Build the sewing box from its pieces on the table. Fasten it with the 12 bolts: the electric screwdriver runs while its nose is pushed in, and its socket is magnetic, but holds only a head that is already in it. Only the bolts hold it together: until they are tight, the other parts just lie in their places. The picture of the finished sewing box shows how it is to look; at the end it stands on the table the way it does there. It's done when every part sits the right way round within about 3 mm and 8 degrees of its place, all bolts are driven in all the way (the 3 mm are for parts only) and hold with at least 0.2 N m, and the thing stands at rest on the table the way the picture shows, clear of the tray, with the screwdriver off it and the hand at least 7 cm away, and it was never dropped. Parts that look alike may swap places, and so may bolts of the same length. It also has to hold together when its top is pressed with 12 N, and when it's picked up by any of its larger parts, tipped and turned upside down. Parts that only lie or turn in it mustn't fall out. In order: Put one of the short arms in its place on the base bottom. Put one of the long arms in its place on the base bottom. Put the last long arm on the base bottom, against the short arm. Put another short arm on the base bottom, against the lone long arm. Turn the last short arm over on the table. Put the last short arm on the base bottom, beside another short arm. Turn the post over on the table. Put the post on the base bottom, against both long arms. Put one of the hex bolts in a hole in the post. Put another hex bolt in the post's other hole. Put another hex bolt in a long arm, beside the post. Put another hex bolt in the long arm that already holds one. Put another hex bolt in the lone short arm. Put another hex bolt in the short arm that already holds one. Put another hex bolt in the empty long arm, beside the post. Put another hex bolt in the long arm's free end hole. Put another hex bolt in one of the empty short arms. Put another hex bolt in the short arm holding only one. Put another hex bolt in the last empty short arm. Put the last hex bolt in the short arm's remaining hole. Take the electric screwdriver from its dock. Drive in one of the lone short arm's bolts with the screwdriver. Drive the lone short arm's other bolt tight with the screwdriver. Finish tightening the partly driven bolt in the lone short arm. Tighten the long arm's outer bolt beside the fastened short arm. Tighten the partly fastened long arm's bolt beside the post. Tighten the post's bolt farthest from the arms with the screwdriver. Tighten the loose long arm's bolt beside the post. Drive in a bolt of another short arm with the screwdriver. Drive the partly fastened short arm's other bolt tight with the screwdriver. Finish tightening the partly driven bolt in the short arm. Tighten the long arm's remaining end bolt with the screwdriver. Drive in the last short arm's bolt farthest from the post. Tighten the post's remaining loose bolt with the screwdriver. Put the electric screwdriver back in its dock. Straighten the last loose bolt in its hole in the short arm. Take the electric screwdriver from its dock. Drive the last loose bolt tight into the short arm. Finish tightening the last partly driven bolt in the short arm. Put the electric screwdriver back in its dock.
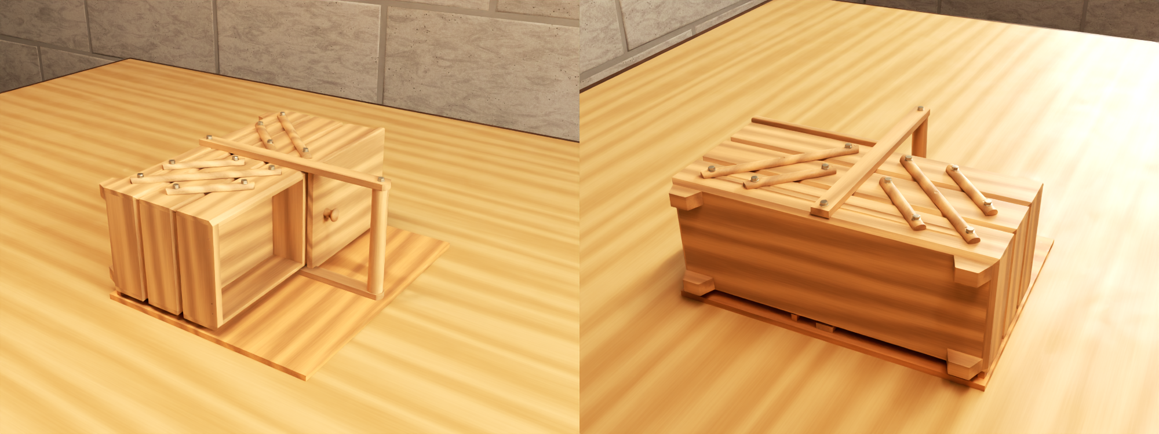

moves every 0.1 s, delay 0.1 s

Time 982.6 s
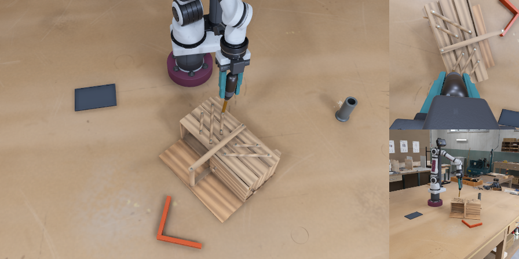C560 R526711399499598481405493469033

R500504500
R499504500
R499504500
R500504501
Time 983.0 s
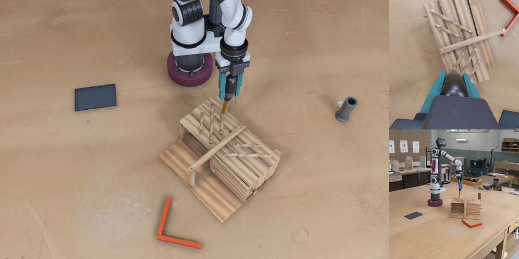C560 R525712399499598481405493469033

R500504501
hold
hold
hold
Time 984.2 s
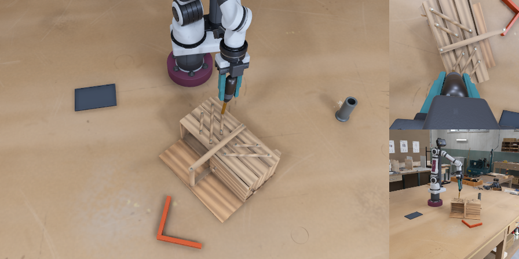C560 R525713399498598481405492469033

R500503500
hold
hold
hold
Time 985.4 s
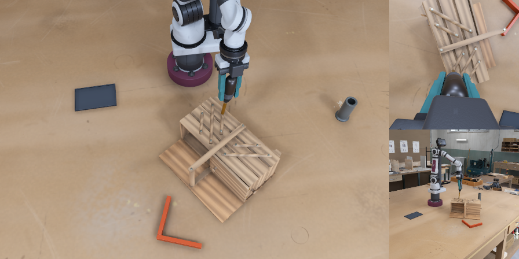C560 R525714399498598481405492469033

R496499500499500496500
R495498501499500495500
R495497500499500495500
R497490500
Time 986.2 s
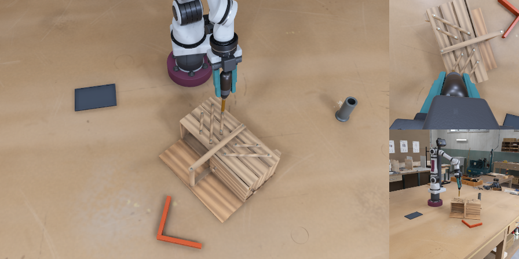C560 R522708397509597479405502468033

R488500470497500492500
R490503474497500494500
R493506482498500496500
R497505492
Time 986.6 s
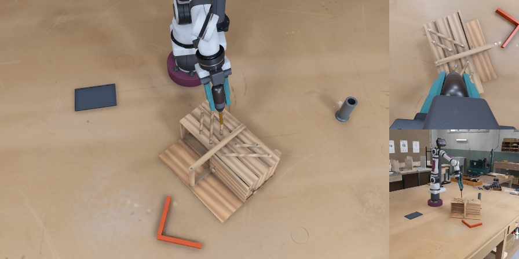C560 R518709386519595477406511468033

R499501497
hold
hold
hold
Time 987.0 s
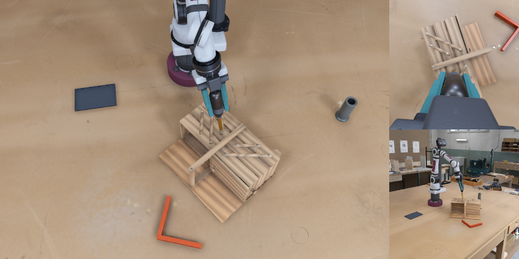C560 R518710384520595476406512468033

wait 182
R500500500
R500502500
R500504500
R500504500
R501503501
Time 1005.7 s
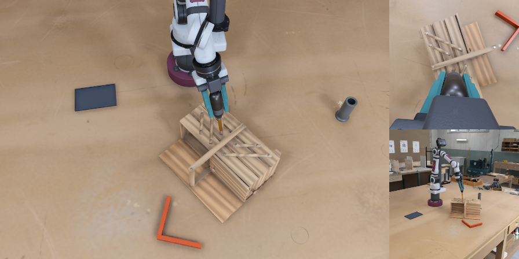C560 R518712384520595476406512468033

R501503500
R501504500500500499500
R500504500
hold
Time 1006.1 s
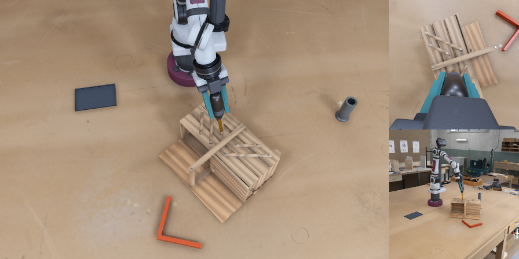C560 R518713384520595476406512468033

hold
R501502500
R501503500
hold
R500503500
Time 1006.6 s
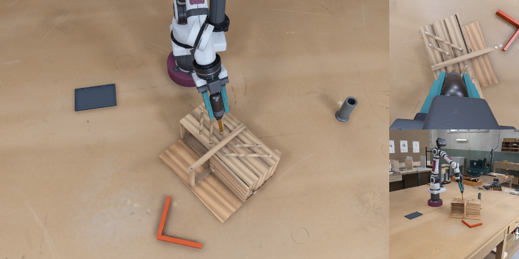C560 R518713384520595476406512468033

hold
R501503500
R501503500
hold
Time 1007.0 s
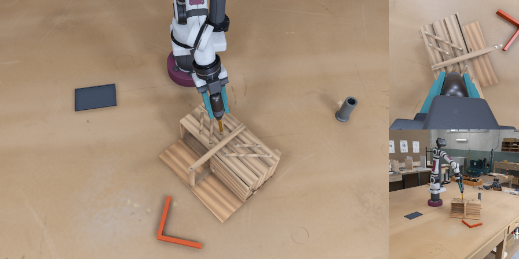C560 R518713384520595476406512468033

R500503500
hold
R501504500
hold
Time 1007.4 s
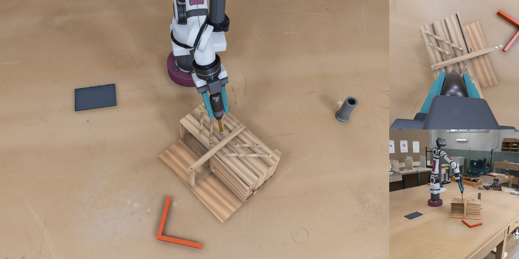C560 R518714384520595476406512468033

hold
hold
hold
hold
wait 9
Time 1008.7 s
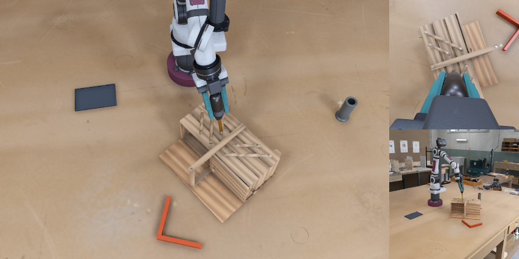C560 R518714384520595476406512468033

hold
R501501500
R501498500
R504499499501500502500
R507502498502500506500
R509502498502500507500
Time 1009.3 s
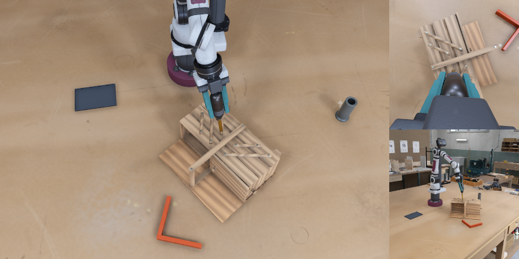C560 R519713384516596477406508468033

R509500498502500507500
R507500498502500504500
hold
R502501500500500499500
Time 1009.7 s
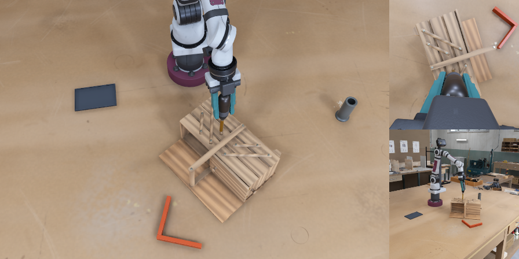C560 R522713383506598480405500468033

hold
hold
hold
hold
hold
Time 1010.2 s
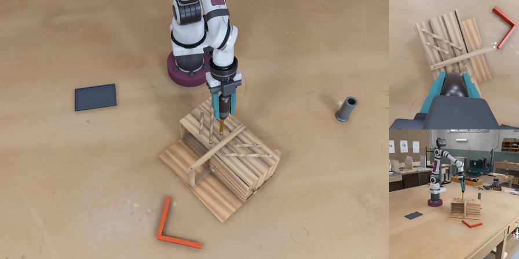C560 R522713383506598480405499468033

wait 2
R502503500
R502504500
R501504499
R501504499
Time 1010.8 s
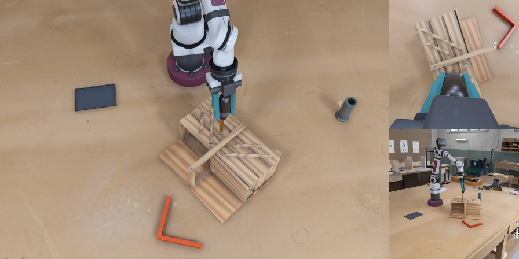C560 R522713383506598480405499468033

R502504500
R502504500
R502504500
R501505500
hold
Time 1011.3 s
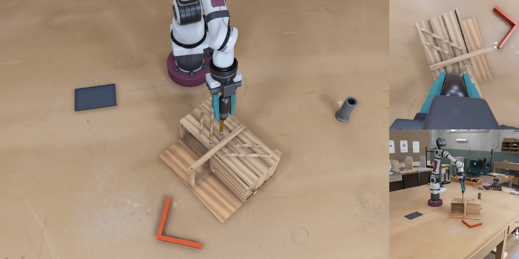C560 R522714383506598480405499468033

hold
hold
hold
R502506500
hold
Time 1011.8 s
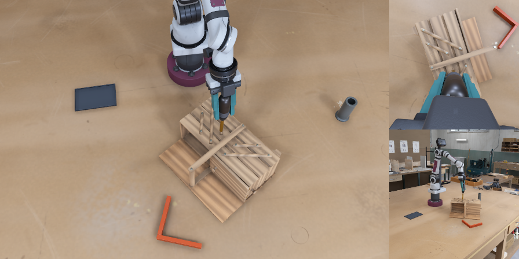C560 R522714383506598480405499468033

hold
hold
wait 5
R502505499
R502503499500500498500
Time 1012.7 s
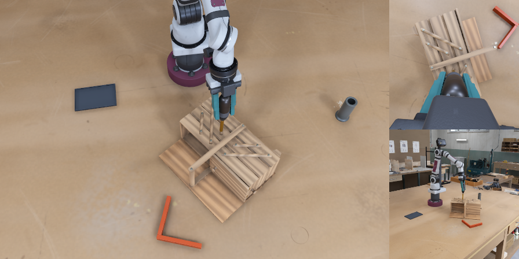C560 R522714383506598480405499468033

R502502499
R503500499
R503493499
R502485500
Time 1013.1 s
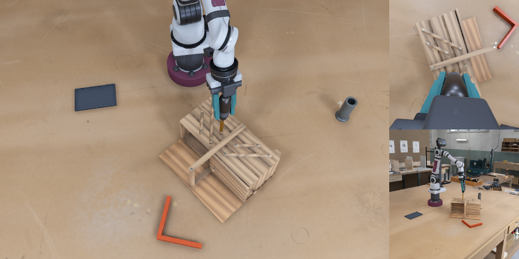C560 R522712383506598480405499468032

R501485499
hold
R500498500
hold
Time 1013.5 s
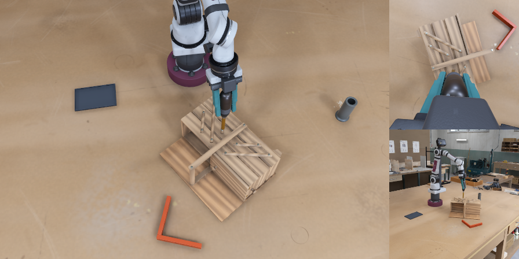C560 R522709383508598480405501468033

hold
hold
hold
hold
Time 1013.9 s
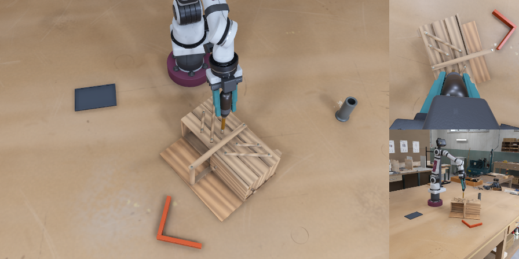C560 R522709383508598480405501468033

hold
hold
hold
hold
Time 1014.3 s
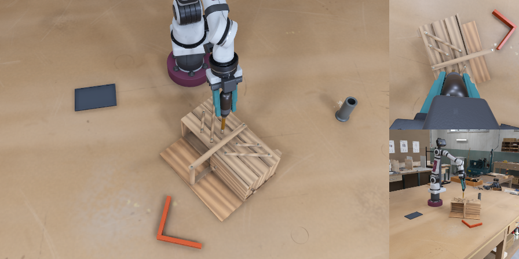C560 R522709383508598480405501468033

hold
hold
hold
hold
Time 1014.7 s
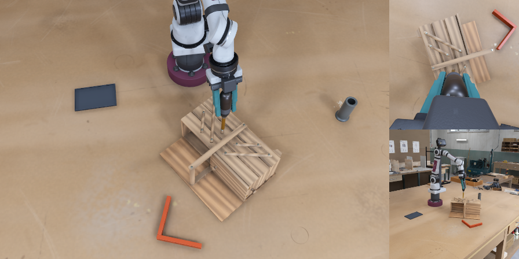C560 R522709383508598480405501468033

hold
hold
hold
hold
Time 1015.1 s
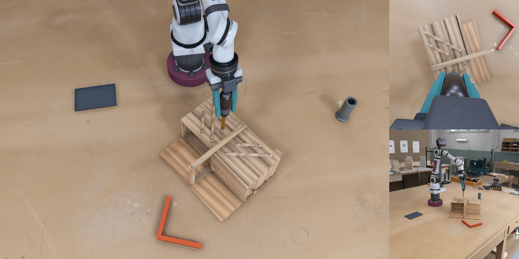C560 R522709383508598480405501468033

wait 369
R496501503
R491503506
R491505506
R495507504
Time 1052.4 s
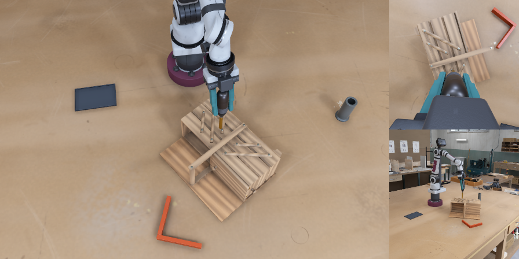C560 R520710385508598480405501468033

R498508501
R499509500
R500506500
R500502500
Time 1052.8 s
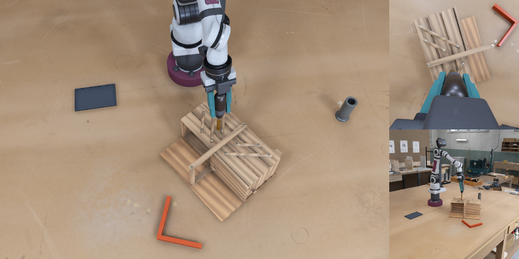C560 R519714385508598480405501468033

hold
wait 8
R501499500
R503499500
R503499499
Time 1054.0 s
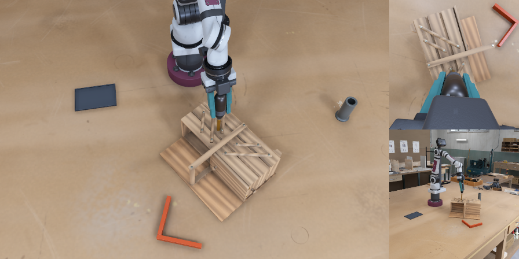C560 R519714385508598480405501468033

R502498499
R503498499
R503497500
R502494500
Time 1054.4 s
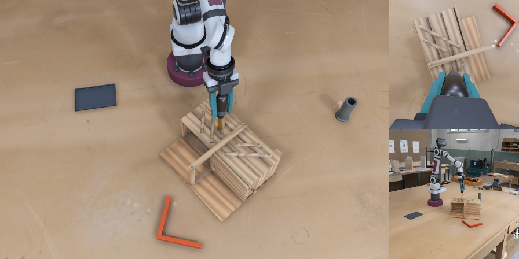C560 R520714385506598480405499468033

R501490500
R501487500
R500487500
hold
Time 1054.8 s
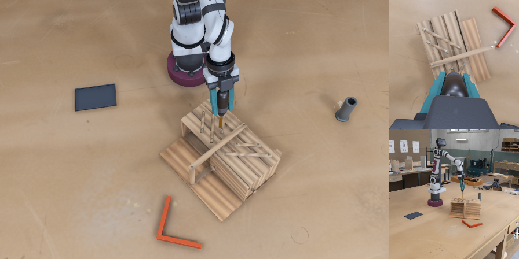C560 R521709385508598480405501468033

hold
hold
hold
R500499500
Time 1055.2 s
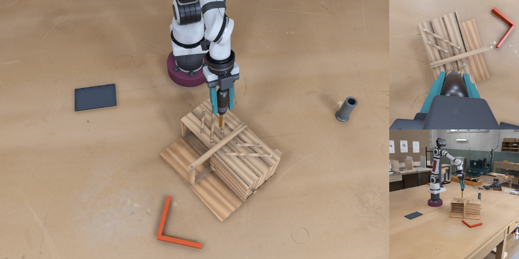C560 R520708385508598480405501468033

hold
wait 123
R499500500
R497504500
R496508500500500501500
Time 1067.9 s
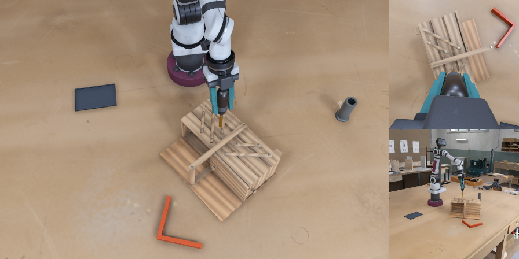C560 R520709385508598480405501468033

R497508500
R499506500
R499506500
R500505500
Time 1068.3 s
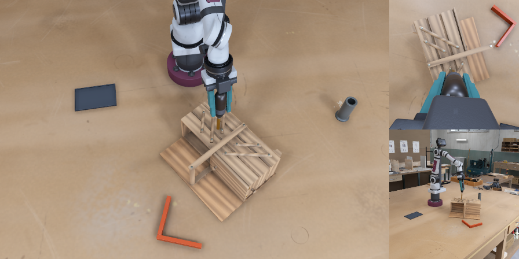C560 R519712385507598480405500468033

hold
hold
R501499499
R502499499
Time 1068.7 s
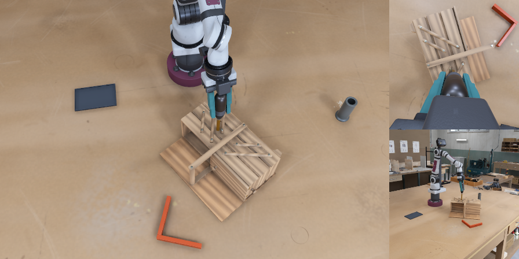C560 R519714385507598480405500468033

hold
R502499500
hold
R502500500
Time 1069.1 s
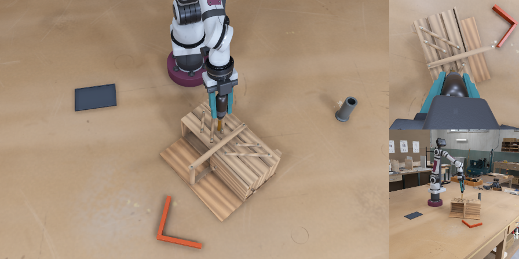C560 R520713384506598480405500468033

R502500500
R502499500
R502499500
hold
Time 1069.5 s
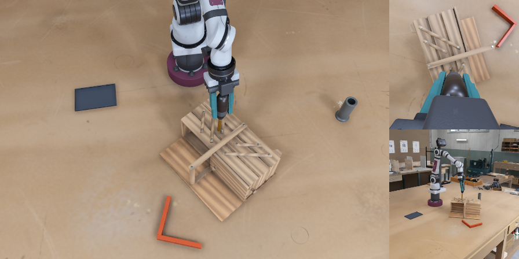C560 R520714384505598480405499468033

hold
hold
hold
hold
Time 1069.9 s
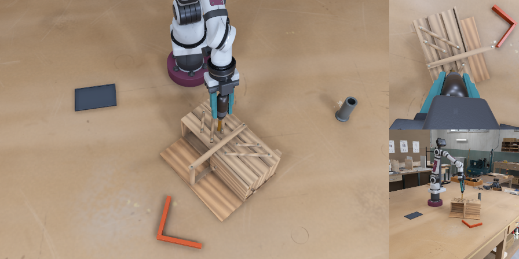C560 R520714384505598480405498468033

hold
hold
hold
hold
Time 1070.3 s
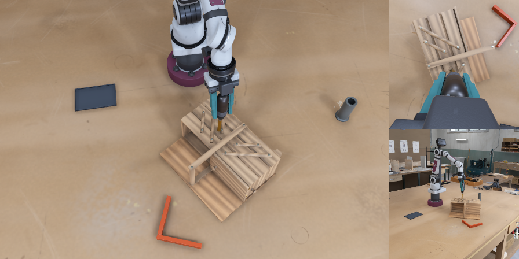C560 R520714384505598480405498468033

hold
hold
hold
hold
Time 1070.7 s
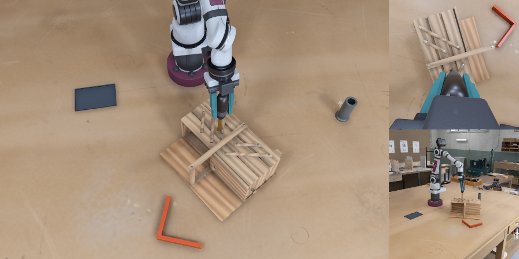C560 R520714384505598480405498468033

hold
hold
hold
hold
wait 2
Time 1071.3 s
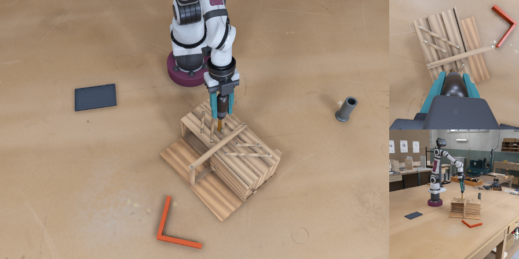C560 R520714384505598480405498468033

hold
hold
hold
hold
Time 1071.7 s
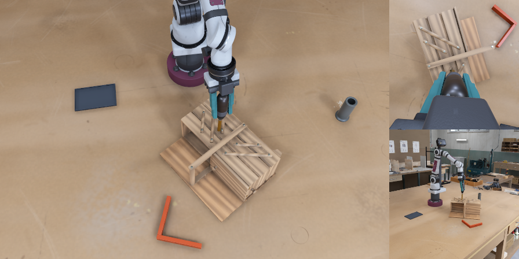C560 R520714384505598480405498468033

hold
hold
hold
hold
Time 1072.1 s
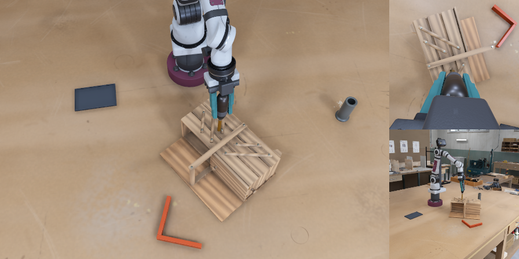C560 R520714384505598480405498468033

hold
hold
hold
hold
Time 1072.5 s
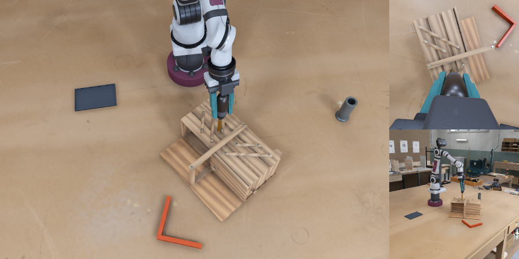C560 R520714384505598480405498468033

hold
hold
hold
hold
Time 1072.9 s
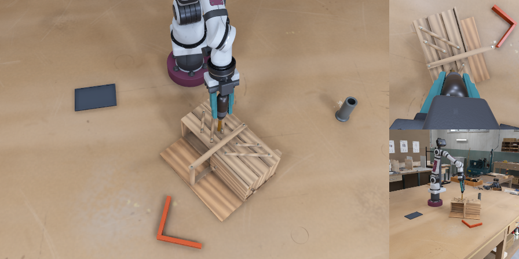C560 R520714384505598480405498468033

hold
hold
hold
hold
hold
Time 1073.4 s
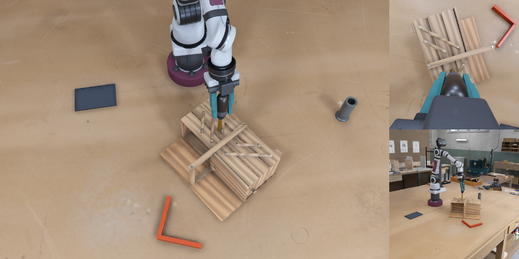C560 R520714384505598480405498468033

hold
hold
hold
hold
